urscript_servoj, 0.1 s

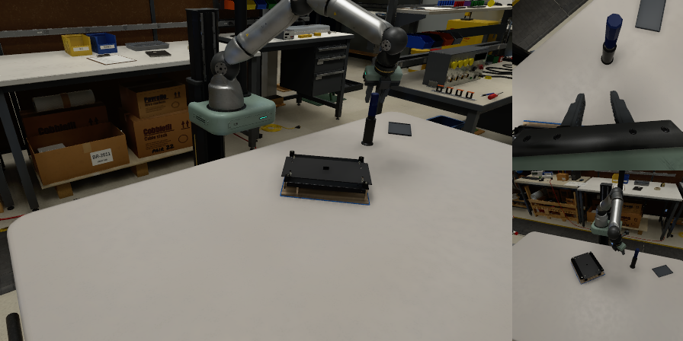R joints -39 45 -31 73 41 87 41, 549 287 228, -33 27 -90, 62 79 1, 40. Torso joints 494. Base. Camera 1289 -777 576, -71 53 -46, 60 80 1
servoj([-0.6825, 0.7861, -0.5439, 1.2659, 0.7199, 1.5143, 0.7138])
rq_move(162)
set_torso([0.494])
set_base([0.000, 0.000, 0.0000])

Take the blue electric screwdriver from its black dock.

servoj([-0.8372, 0.7345, -0.5717, 1.2958, 0.5978, 1.4414, 0.6966])
rq_move(151)
